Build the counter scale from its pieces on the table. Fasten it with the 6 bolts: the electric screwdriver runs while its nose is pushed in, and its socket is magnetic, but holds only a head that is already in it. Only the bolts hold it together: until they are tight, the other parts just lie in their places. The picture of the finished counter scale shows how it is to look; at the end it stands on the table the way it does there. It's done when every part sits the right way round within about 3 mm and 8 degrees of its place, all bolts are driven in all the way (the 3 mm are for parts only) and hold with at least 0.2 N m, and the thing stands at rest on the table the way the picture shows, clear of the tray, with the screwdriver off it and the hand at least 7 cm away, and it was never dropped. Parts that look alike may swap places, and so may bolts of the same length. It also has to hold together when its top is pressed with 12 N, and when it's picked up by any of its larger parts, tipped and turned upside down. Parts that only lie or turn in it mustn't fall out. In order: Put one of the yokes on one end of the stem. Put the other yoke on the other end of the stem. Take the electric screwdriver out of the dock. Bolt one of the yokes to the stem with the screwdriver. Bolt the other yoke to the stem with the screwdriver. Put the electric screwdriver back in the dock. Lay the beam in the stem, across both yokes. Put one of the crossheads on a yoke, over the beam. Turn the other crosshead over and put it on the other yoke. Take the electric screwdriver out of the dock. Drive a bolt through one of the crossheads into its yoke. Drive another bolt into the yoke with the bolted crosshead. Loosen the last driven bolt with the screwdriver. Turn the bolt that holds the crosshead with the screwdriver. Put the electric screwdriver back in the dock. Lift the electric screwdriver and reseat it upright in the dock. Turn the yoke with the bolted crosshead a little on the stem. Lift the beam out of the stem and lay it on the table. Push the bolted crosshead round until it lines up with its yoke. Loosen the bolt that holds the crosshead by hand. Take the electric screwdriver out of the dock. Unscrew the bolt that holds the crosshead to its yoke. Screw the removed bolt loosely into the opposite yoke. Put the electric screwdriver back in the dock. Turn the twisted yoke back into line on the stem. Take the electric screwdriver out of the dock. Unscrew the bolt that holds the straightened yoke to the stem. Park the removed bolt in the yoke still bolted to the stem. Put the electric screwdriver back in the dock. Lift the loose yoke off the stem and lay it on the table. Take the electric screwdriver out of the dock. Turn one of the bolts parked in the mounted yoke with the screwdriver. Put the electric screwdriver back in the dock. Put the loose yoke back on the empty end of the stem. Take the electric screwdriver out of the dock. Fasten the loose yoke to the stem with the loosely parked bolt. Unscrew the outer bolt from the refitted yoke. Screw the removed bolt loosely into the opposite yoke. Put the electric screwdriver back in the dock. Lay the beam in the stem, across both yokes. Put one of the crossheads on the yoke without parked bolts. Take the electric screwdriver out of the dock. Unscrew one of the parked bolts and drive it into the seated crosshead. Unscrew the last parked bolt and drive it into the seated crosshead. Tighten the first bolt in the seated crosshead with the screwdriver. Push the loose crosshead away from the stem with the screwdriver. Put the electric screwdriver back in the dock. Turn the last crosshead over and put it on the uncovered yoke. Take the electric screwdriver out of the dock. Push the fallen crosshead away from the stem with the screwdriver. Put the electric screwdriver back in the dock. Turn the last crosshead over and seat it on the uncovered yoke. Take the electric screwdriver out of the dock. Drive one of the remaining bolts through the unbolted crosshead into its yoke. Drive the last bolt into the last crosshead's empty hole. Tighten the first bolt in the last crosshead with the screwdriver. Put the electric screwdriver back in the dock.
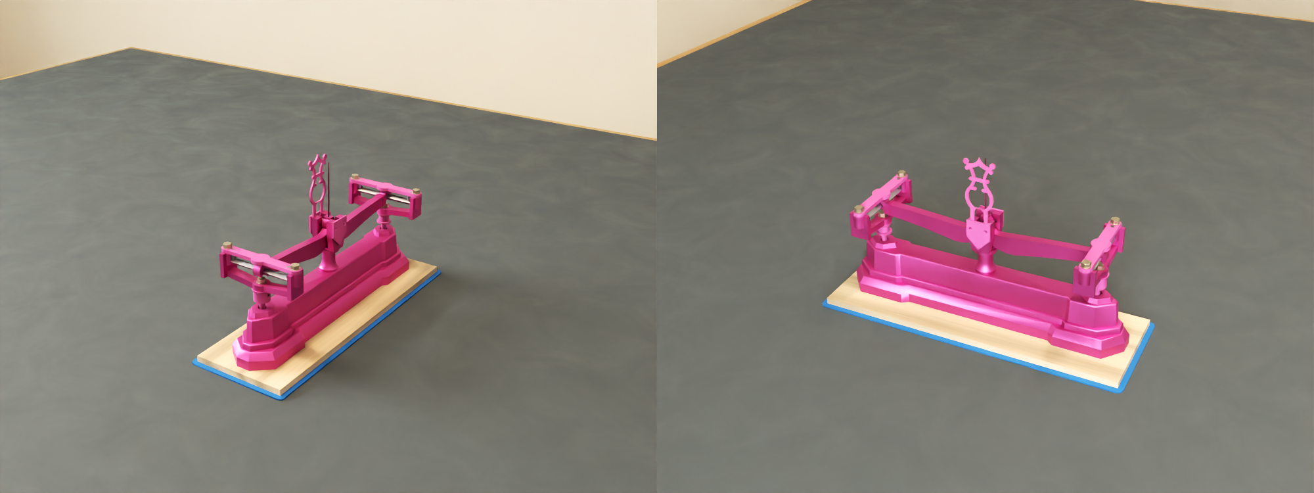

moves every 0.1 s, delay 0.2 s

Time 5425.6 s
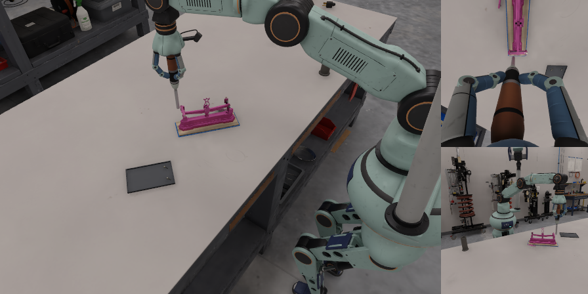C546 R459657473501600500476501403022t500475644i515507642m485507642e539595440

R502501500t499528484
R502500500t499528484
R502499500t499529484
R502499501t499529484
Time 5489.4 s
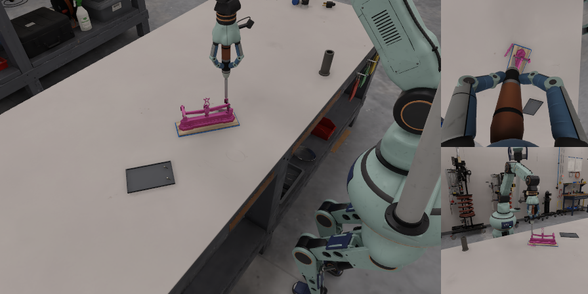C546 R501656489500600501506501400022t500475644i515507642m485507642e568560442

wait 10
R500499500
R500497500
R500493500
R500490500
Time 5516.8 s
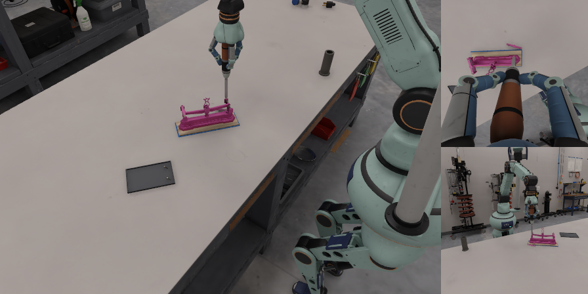C546 R503656490498600500596502472022t500475644i515507642m486507642e569559442

R500500502500469500500
R500500502500459500500
R500500502500456500500
R500500502500456500500
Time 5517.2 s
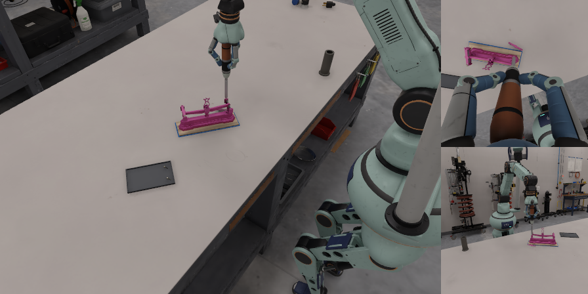C546 R503656490498600500600502510022t500475644i515507642m485507642e569560443

R499500502500456500500
R499500502500456500500
R498500501500455500500
R498500501500456500500
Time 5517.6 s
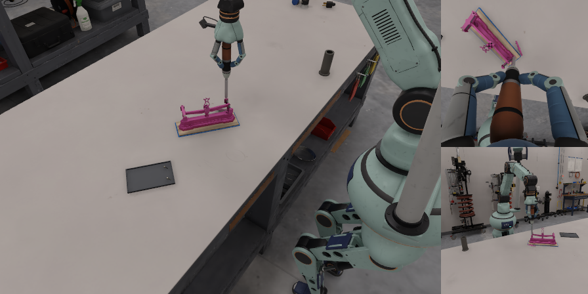C546 R503656491499600499571502570022t500475644i515507642m485507642e568561444

R498500501500456500500
R498500501500455500500
R498501500500456500500
R498501499500456500500
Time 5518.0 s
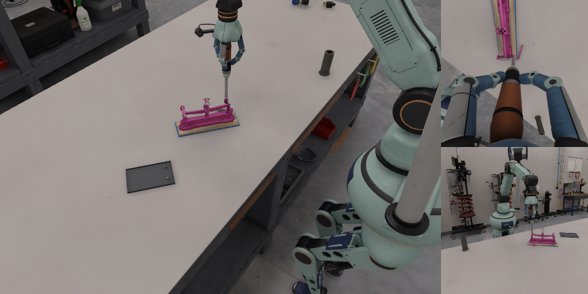C546 R502656492500600498520502598022t500475644i515507642m485507642e567562444

R498501499500456500500i480484485
R497500499500455500500
R498500498500455500500
R498500498500456500500
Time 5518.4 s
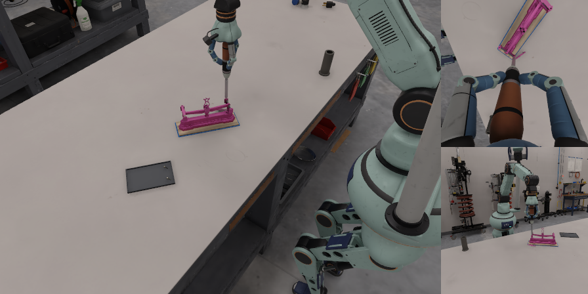C546 R501656491501600498447502585022t500475644i515507642m485507642e566563444

R499500498500456500500
R499500498500456500500
R499500498500456500500
R500500498500456499500
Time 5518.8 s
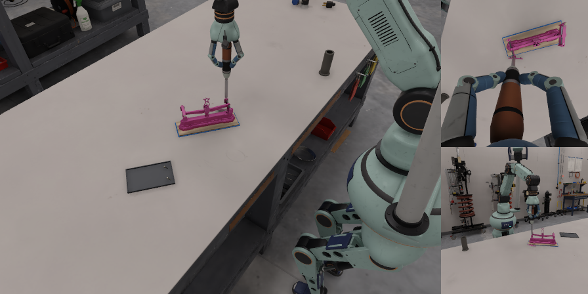C546 R501656491502600500405502532022t500475644i515507642m485507642e566563444

R500500498500455500500
R501500498500456500500
R502500498500456500500
R501500498500456500500
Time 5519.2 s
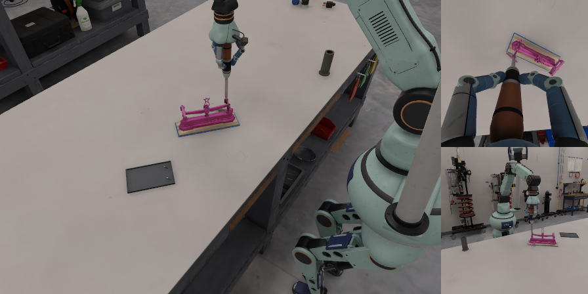C546 R500656490502600501406502465022t500475644i515507642m485507642e566562443

R501500498500456500500
R501500498500456500500
R502500499500456499500
R502500499500459499500
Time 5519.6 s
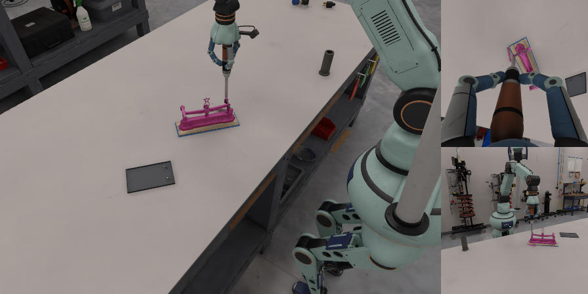C546 R501656489501600502449502414022t500475644i515507642m485507642e567561442

R501500499500468500500
R501500500500479500500
R500500500500490500500
hold
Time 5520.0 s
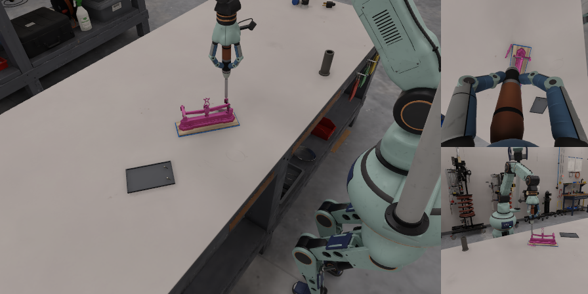C546 R502656489500600502501502400022t500475644i515507642m485507642e568560442

hold
hold
hold
hold
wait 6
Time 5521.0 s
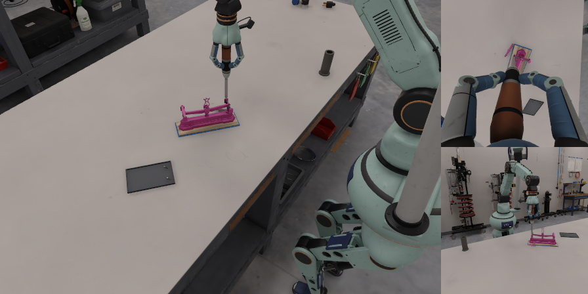C546 R502656489500600502506502400022t500475644i515507642m485507642e568560442

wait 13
R500499500
R500498500
R500494500
R501491500t500528484
R501488500
R500486499
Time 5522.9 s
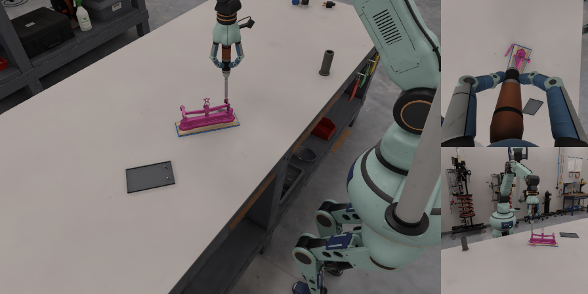C546 R502656489500600502506502400022t500475644i515507642m485507642e568560442

R499487499
R499490499
R499493500
R500496500
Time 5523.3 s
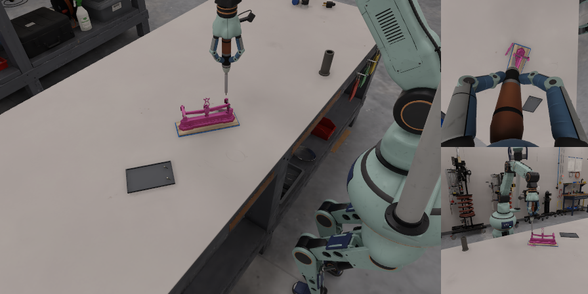C546 R502650488500600502506502400022t500475644i515507642m485507642e570558441

R500498500
hold
hold
hold
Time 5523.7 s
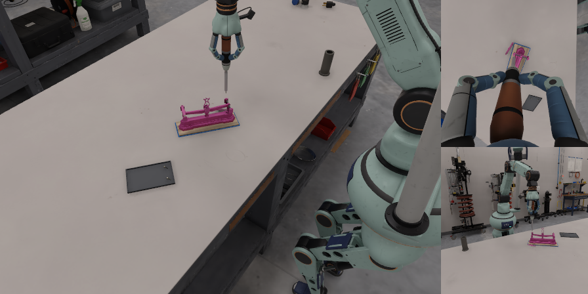C546 R501649488500600502506502400022t500475644i515507642m485507642e570558440

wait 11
Ri480483484
hold
hold
hold
hold
hold
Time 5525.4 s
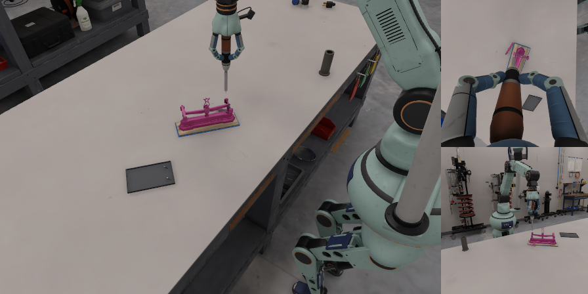C546 R501649488500600502506502400022t500475644i515507642m485507642e570558440

hold
hold
hold
hold
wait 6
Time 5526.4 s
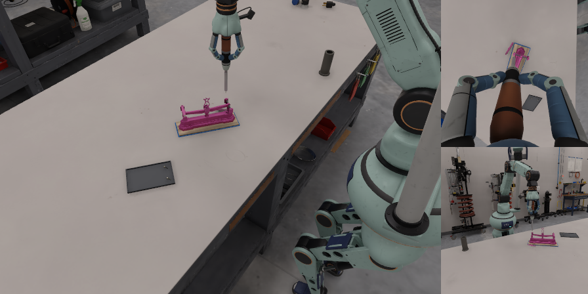C546 R501649488500600502506502400022t500475644i515507642m485507642e570558440

hold
hold
hold
hold
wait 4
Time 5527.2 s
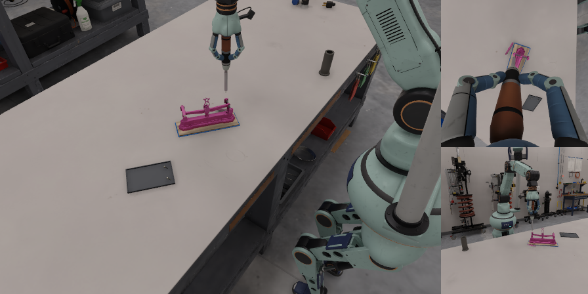C546 R501649488500600502506502400022t500475644i515507642m485507642e570558440

hold
hold
hold
hold
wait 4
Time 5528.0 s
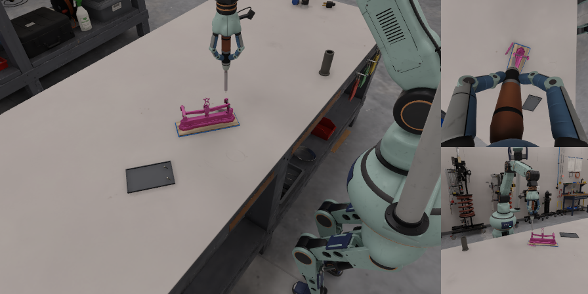C546 R501649488500600502506502400022t500475644i515507642m485507642e570558440

hold
hold
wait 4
R496498499500499500500
R490496497500498500500
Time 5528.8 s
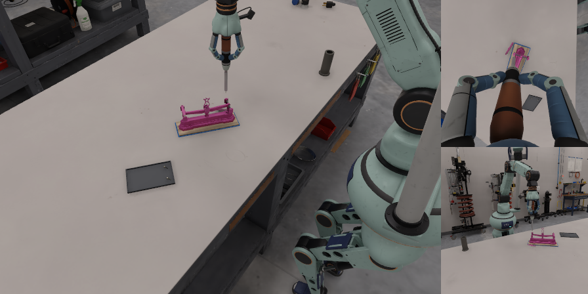C546 R501649488500600502506502400022t500475644i515507642m485507642e570558440

R481495494500496500500
R472495493500495500500
R464494491500494500500
R459495489500493500500
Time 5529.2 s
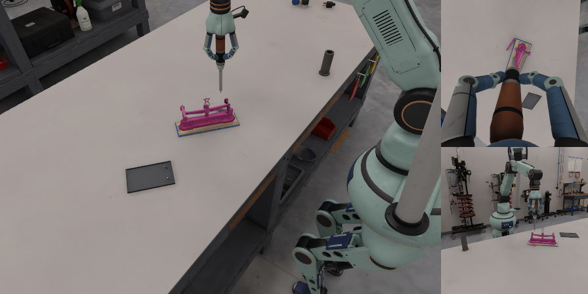C546 R493647486500600502511502401022t500475644i515507642m485507642e565562441

R457498487500493500500
R458502487500493500500
R462504489500494501500
R467506491500495501500
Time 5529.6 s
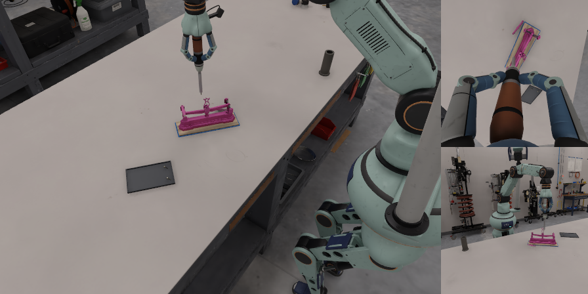C546 R477646481500600502520502402022t500475644i515507642m485507642e556570441

R475505493
R484504495501498501500
R493501497
hold
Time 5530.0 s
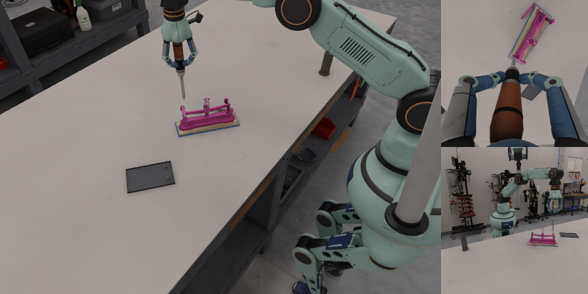C546 R464648478500600502526502404022t500475644i515507642m485507642e545585441

hold
hold
hold
R500499500
hold
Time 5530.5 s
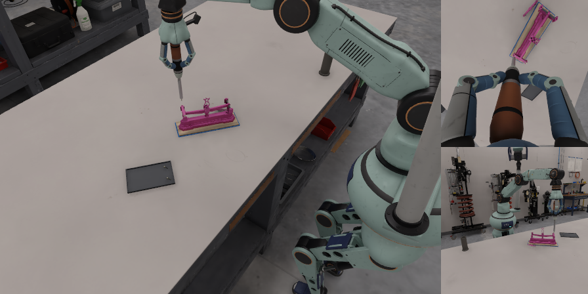C546 R463649477499600503527503404022t500475644i515507642m486507642e544587441

hold
hold
hold
hold
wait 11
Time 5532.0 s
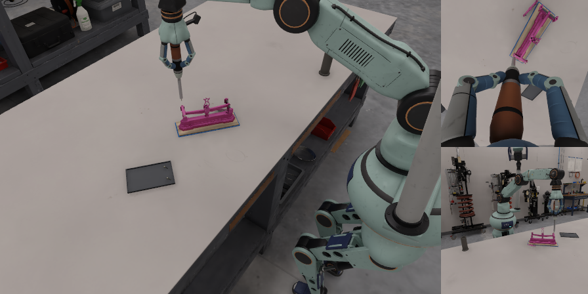C546 R463649477499600503527503404022t500475644i515507642m486507642e544587441

hold
hold
hold
hold
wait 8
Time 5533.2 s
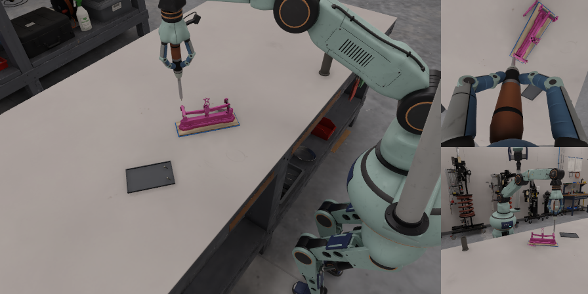C546 R463649477499600503527503404022t500475644i515507642m486507642e544587441

hold
hold
hold
hold
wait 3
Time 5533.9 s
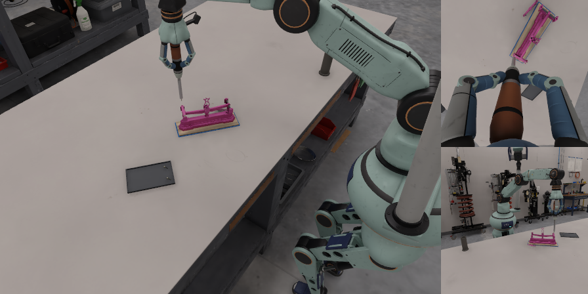C546 R463649477499600503527503404022t500475644i515507642m486507642e544587441

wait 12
R500499500
R500500500
R500501500
R500503500
R500504500
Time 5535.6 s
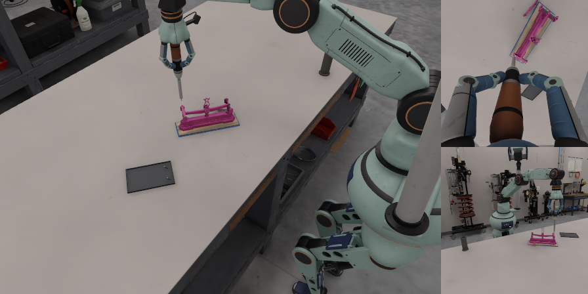C546 R463649477499600503527503404022t500475644i515507642m486507642e544587441

R500504499
R500504499
R500504500
R501504500
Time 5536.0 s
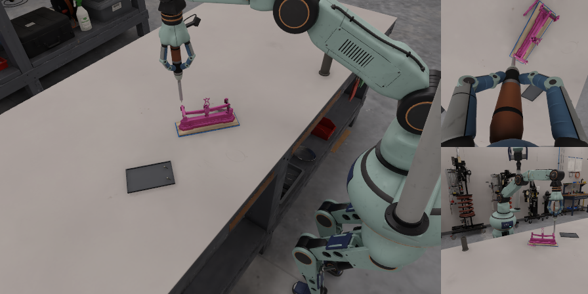C546 R463651477499600503527503404022t500475644i515507642m486507642e544587441

R501504500
R500503499
R500504499
R500504499
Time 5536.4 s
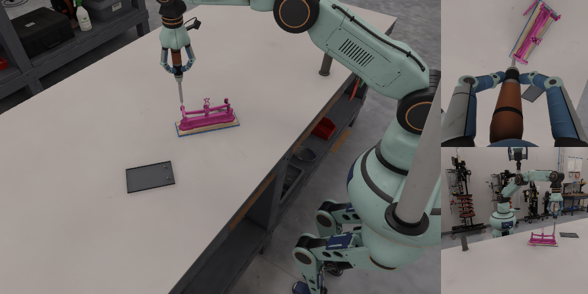C546 R463653477499600503527503404022t500475644i515507642m486507642e544587441

R500503500
R500503500
R500499500
Rt500528485
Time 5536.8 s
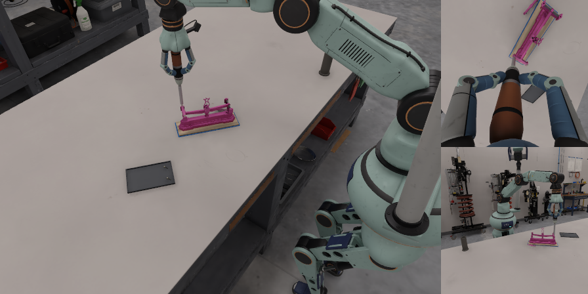C546 R463655477499600503527503404022t500475644i515507642m486507642e544587440

hold
hold
Rt500528484
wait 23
R500498500
R500497501
R500497502
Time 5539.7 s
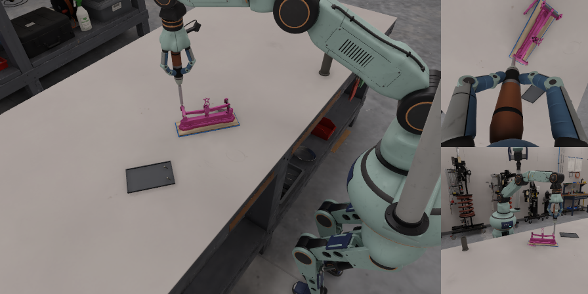C546 R463655477499600503527503404022t500475644i515507642m486507642e544587440

R501499502
hold
R500501501
R500502500
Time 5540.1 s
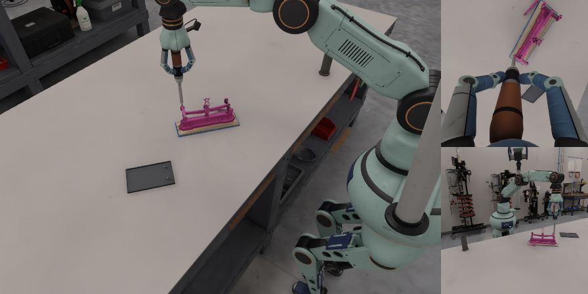C546 R463654477499600503527503404022t500475644i515507642m486507642e544587441

R500502500
R500499500
Rt500528485
hold
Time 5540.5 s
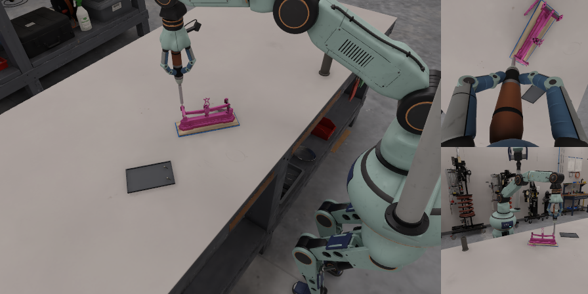C546 R463655478499600503527503404022t500475644i515507642m486507642e543588441

hold
Rt500528484
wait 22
R500498500
R500497500
R500497499
R499498499
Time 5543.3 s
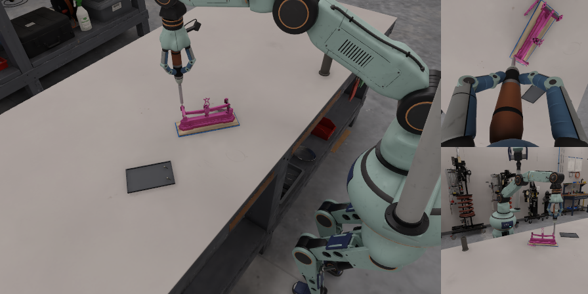C546 R463654478499600503527503404022t500475644i515507642m486507642e543588441

hold
R500501500
R501502500
R500502500
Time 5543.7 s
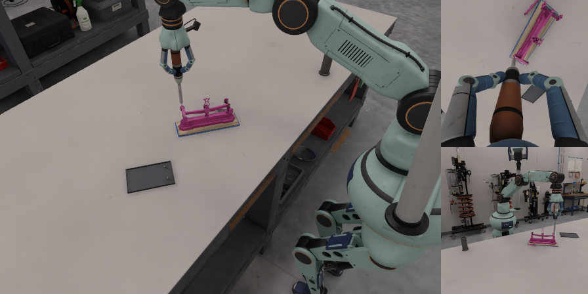C546 R463654477499600503527503404022t500475644i515507642m486507642e543588441

R500501500
R500501500
R500502500
R500502499
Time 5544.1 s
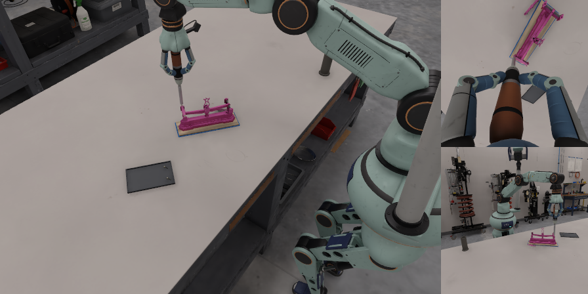C546 R463655477499600503527503404022t500475644i515507642m486507642e543588441

R500502500
R501502500
R500499500
R500499500t500528485
